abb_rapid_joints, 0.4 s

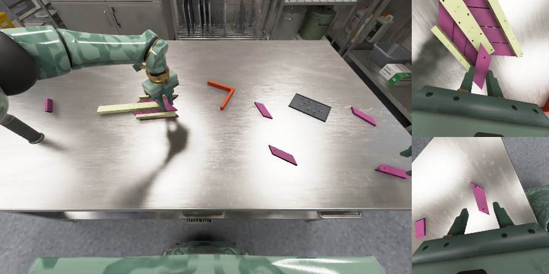R joints 66 96 -69 93 -113 88 84, 383 -593 60, 0 0 -100, -93 37 0, 56. L joints 108 18 -116 65 -100 82 68, 633 149 48, 3 2 -100, 74 -68 1, 27. Torso joints 219. Base. Head 0 56. Camera 191 0 480, 56 0 -83, 0 -100 0
T_ROB_R: MoveAbsJ [65.8,95.8,-68.6,93.5,-113.0,87.6,84.3], vmax, fine, tool0;
T_ROB_R: g_MoveTo 56.1;
T_ROB_L: MoveAbsJ [108.4,17.7,-116.5,64.9,-99.7,81.8,67.8], vmax, fine, tool0;
T_ROB_L: g_MoveTo 26.9;
Set_torso [219.4];
Set_base [0.0,0.0,0.0];
Set_head [-0.1,55.9];

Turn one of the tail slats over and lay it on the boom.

T_ROB_L: MoveAbsJ [107.5,17.5,-116.4,64.4,-99.9,80.9,68.0], vmax, fine, tool0;
T_ROB_L: g_MoveTo 0.0;
